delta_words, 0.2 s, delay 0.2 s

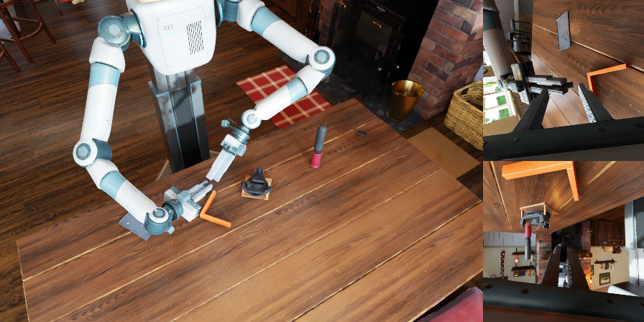R -148 1053 801, 54 32 78, -78 -14 60, 13. L -122 1034 829, -55 57 -61, 26 81 53, 62. Base. Camera 1220, -1 75 66, 100 2 0

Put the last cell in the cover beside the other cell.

R right 0 close 13 L left 12 down 11 near 13 tipleft 1 B500500500
